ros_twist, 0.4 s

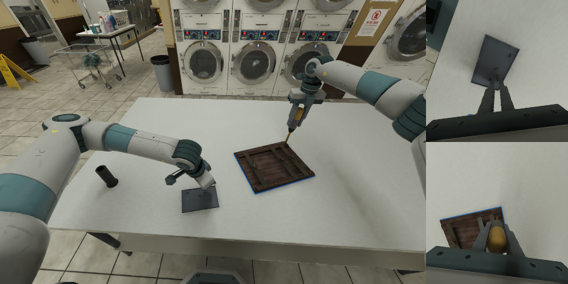R 757 -353 166, 0 -1 -100, -1 -100 1, 35. L 468 47 40, 17 -18 -97, 73 68 0, 14. Base. Camera 137 4 623, 72 4 -70, 5 -100 0

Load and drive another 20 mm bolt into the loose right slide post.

right_twist: {linear: {x: 0.000, y: 0.000, z: -0.002}, angular: {x: 0.00, y: 0.00, z: 0.00}}
right_gripper: {position: 0.025}
left_twist: {linear: {x: 0.000, y: 0.000, z: 0.000}, angular: {x: 0.00, y: 0.00, z: 0.00}}
left_gripper: {position: 0.014}
cmd_vel: {linear: {x: 0.000, y: 0.000}, angular: {z: 0.000}}
